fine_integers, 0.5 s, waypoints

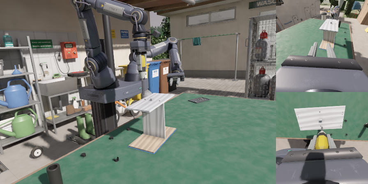R 418 -224 355, 0 0 -100, 13 -99 0, 33. L 421 98 218, 34 -91 -26, -94 -33 -6, 32. Base. Camera 929 -908 436, -61 76 -23, 79 61 -7
41769,-22417,35540,31307,2023,10,3298,42062,9768,21775,16635,-12314,13360,3186,0,0,0

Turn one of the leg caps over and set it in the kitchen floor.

41240,-35989,36791,31311,2005,5,0,36966,-2305,26772,17430,-18734,11496,3186,-7,6,1
